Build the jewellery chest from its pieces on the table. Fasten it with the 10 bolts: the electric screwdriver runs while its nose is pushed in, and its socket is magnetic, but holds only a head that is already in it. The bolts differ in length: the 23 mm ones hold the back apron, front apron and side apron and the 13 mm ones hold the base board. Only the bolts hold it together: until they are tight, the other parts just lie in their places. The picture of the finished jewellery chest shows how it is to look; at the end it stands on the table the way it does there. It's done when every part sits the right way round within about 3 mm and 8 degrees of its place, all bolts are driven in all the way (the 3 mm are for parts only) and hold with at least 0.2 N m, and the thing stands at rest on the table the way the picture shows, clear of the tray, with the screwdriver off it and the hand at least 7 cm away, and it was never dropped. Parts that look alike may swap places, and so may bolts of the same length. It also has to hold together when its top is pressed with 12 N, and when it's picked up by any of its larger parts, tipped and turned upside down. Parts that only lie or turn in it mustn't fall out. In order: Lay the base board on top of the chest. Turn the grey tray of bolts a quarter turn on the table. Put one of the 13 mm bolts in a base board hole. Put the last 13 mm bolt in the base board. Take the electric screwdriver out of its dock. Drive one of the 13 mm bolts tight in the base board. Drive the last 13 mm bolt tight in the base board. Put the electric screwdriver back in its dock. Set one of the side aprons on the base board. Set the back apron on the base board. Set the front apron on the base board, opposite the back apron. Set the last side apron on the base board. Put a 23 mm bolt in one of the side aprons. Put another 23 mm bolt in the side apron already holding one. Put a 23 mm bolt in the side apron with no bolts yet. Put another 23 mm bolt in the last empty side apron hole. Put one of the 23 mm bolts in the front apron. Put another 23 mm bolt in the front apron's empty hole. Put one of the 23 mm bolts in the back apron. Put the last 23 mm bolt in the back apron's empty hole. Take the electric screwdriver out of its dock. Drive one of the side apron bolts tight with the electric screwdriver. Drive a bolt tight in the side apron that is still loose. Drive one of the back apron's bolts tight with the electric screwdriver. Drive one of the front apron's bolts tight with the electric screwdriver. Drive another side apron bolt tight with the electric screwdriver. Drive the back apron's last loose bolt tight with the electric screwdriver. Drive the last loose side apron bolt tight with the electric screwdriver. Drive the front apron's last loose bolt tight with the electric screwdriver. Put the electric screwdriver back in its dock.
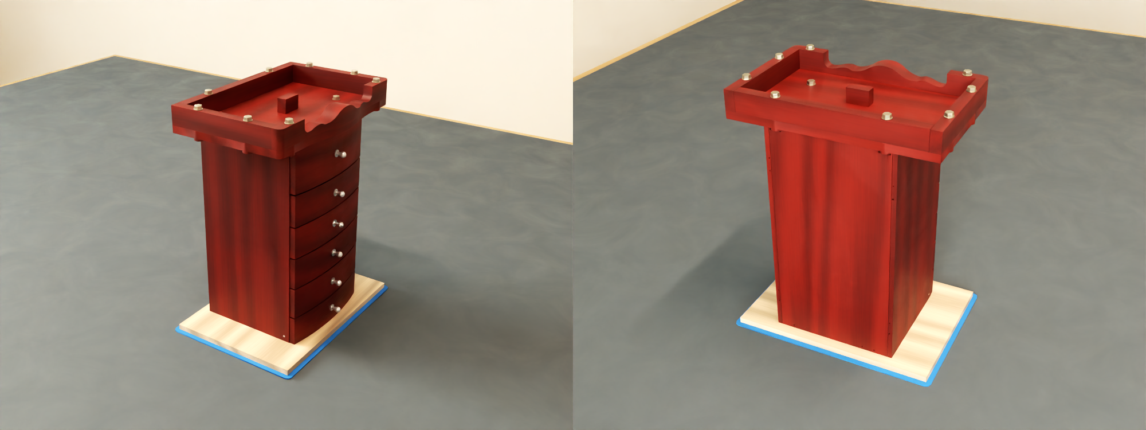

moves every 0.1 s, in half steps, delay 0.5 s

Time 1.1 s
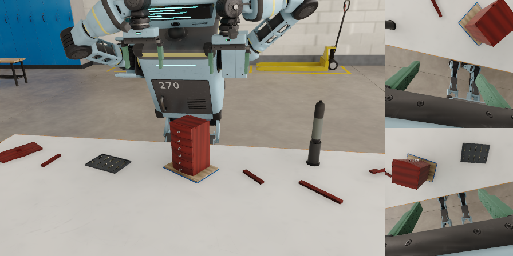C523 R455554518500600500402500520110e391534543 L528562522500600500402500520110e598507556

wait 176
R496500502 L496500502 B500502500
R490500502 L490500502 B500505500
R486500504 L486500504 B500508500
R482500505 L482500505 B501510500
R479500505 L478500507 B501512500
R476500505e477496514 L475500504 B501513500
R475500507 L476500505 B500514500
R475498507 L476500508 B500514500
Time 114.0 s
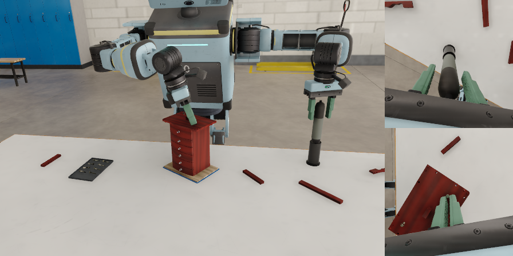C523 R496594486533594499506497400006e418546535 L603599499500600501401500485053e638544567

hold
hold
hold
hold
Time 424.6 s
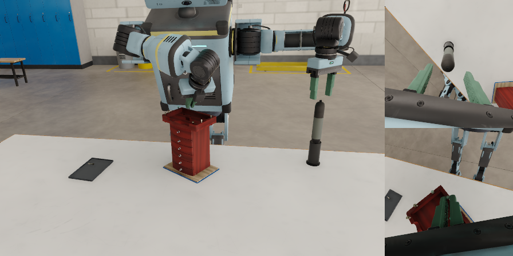C523 R493588512475577558594504534006e444532523 L603580500500600500412500452062e639542566

hold
hold
hold
hold
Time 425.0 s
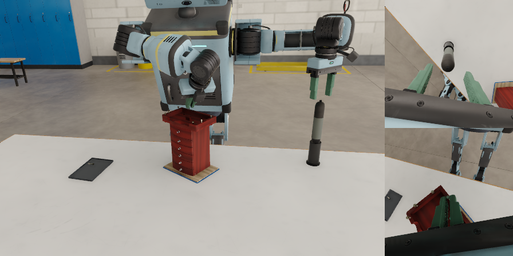C523 R493588512475577559594504535006e444532523 L603580500500600500412500452062e639542566

hold
hold
hold
hold
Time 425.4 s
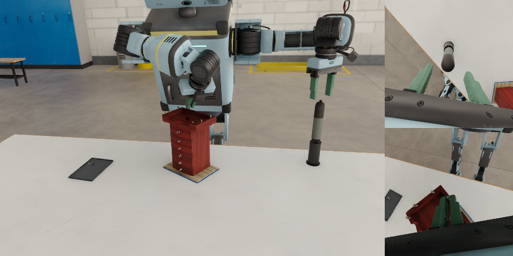C523 R493588512475577559594504535006e444532523 L603580500500600500412500452062e639542566

hold
hold
hold
hold
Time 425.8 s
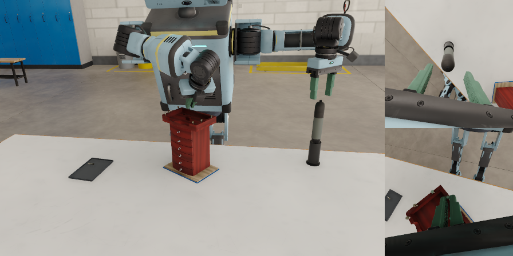C523 R493588512475577559594504535006e444532523 L603580500500600500412500452062e639542566

hold
R500502500
R500506500500500500514
R500506500500500500509
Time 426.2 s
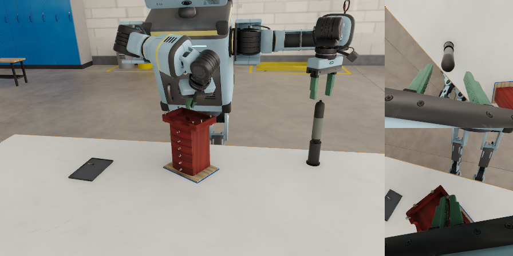C523 R493588512475577559594504535006e444532523 L603580500500600500412500452062e639542566

hold
hold
hold
R500490497
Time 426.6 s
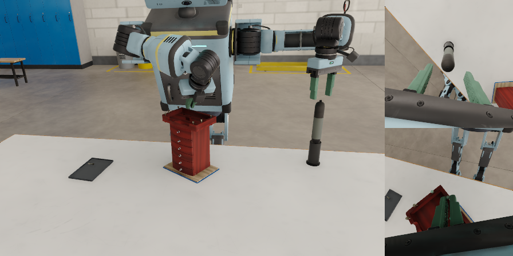C523 R493588512475577558594504535006e444532523 L603580500500600500412500452062e639542566

R501476496
R501464496
R501460496e497496500
R491466495499506504500 Le500500500
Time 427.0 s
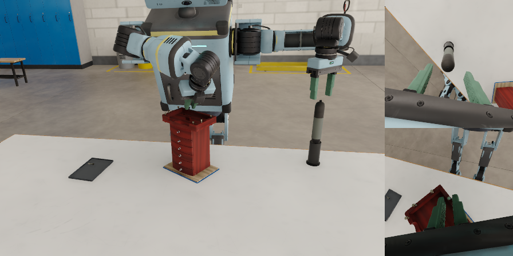C523 R493589512475577558594504535015e444532523 L603580500500600500412500452062e639542566

R477476496496512510500e485470505
R456486495488518519500
R439502499485524529504
R426510501482530532500e455452511
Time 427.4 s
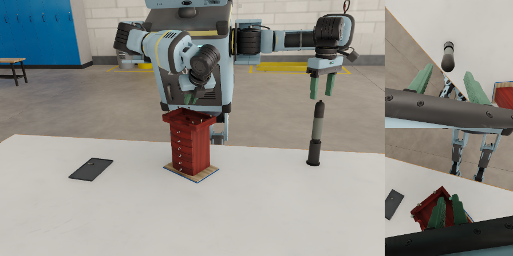C523 R493583512475577558594504535015e444530524 L603580500500600500412500452062e639542566

R419516500479534535500 Le500500500
R419522500478536537500e458460514
R422534503478536537500
R422518497475534534500
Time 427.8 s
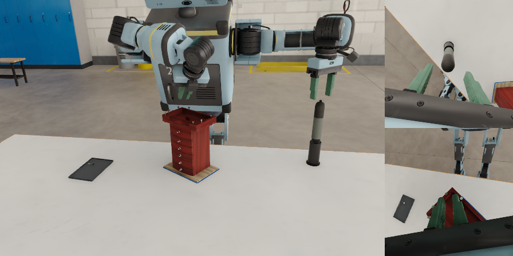C523 R486579511473578556596516523015e440525524 L603580500500600500412500452062e639542566

R418534501476534532500
R419532500473534533500
R425532500472534534500e479478514
R426534501473536533500e477488511
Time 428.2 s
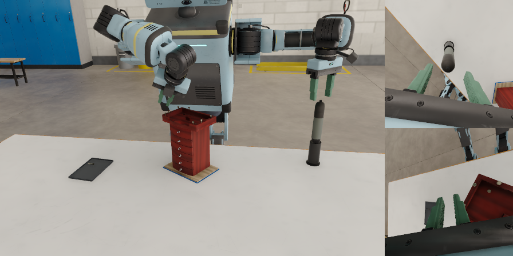C523 R468583511466578552590543494019e430517526 L603580500500600500412500452062e639542566

R425534502472536531500e452510505
R422536500469534531500e442524504
R422544500470534530500e444534503 Le500502500
R425548500470534530500e442546502
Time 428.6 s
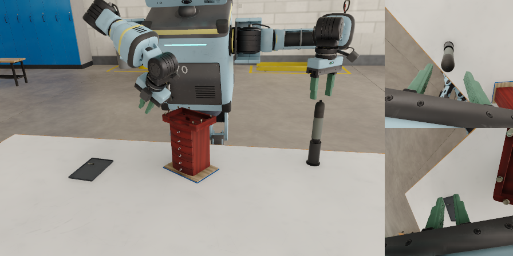C523 R450590511459579546570560461019e422511529 L603580500500600500412500452062e639541566

R430540494466534529505e449536505
R433550499468534530500e456542504
R436548496466534529497e461540505
R439554496466532526500e466544505 Le501494501
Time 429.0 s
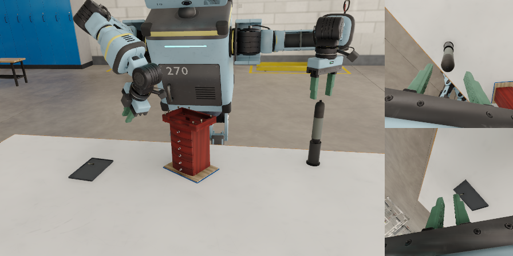C523 R433599511452577541541561432019e413512531 L603581500500600500412500452062e639543566

R440556497465532527500e465548506
R443556497463532526500e465556509
R446564503464532525500
R456556498464528522500e476552508
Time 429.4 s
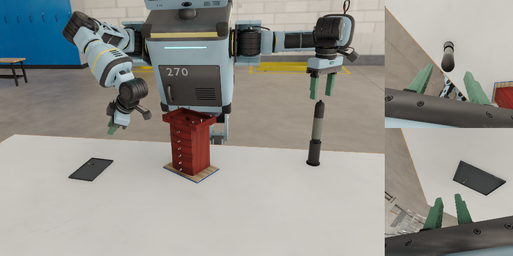C523 R418609510445576536507547412024e401521531 L603580500500600500412500452062e639543566

R469562504473522518500e475570510
R482546502483514509500e479560511
R493532499
R499522501499500501500
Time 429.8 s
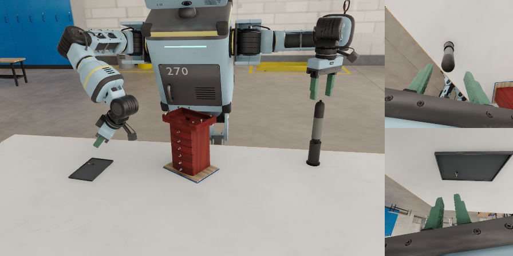C523 R405621509439573530477520405021e393533533 L603580500500600500412500452062e639543566

hold
hold
hold
hold
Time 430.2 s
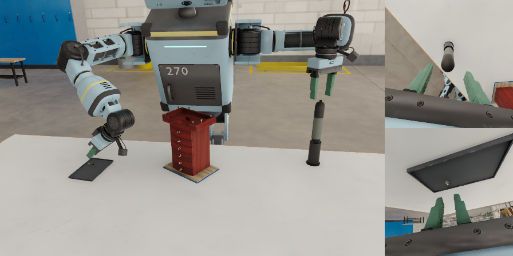C523 R398633510435571527462501408021e388545535 L603580500500600500412500452062e639543566

hold
hold
hold
hold
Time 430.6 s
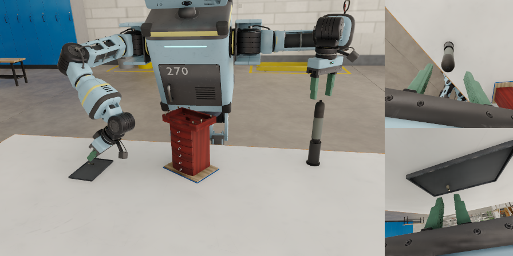C523 R398635510435571527462500407021e389548535 L603580500500600500412500452062e639543566

hold
hold
hold
hold
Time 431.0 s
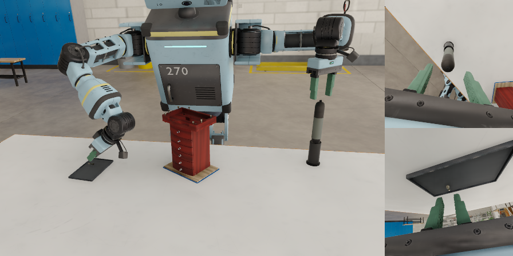C523 R398635510435571527462500407021e389548535 L603580500500600500412500452062e639543566

hold
hold
hold
hold
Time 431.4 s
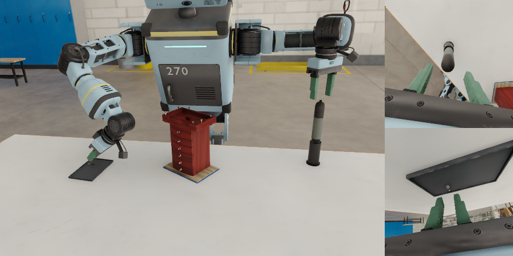C523 R398635510435571527462500407021e389548535 L603580500500600500412500452062e639543566

hold
hold
hold
hold
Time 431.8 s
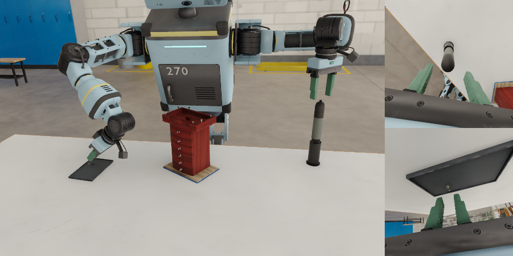C523 R398635510435571527462500407021e389548535 L603580500500600500412500452062e639543566

hold
hold
hold
R500502500500500500494
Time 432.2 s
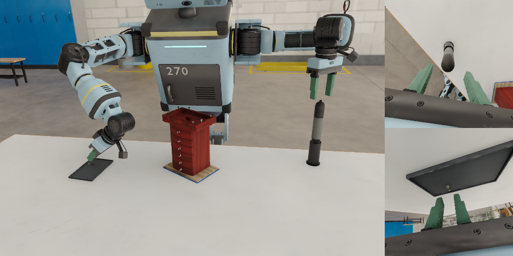C523 R398635510435571527462500407021e389548535 L603580500500600500412500452062e639543566

R496514499
R491526498500500500496
R493524499
R497514500
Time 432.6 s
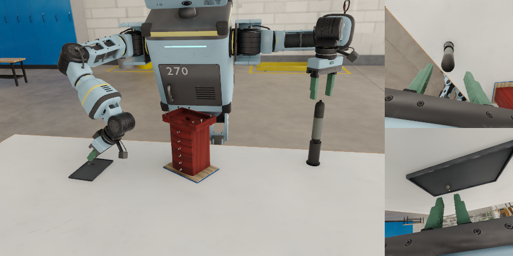C523 R398635510435571527462500407021e389548535 L603580500500600500412500452062e639543566

R501508501
R501506501
R500506500e496510504
R499506501
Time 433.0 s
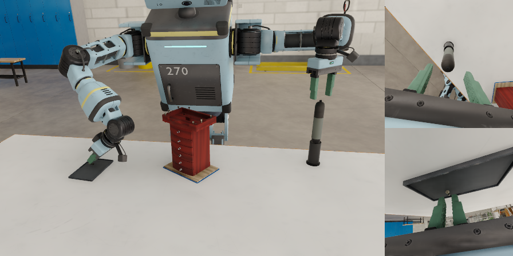C523 R397638510435571527462500407013e389550535 L603580500500600500412500452062e639543566

hold
hold
R497502500500500500487
hold
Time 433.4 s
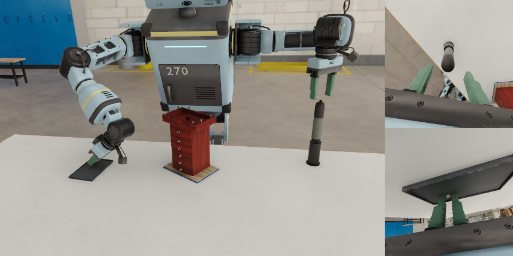C523 R397640510435571527462500407013e389551534 L603580500500600500412500452062e639543566

hold
hold
hold
hold
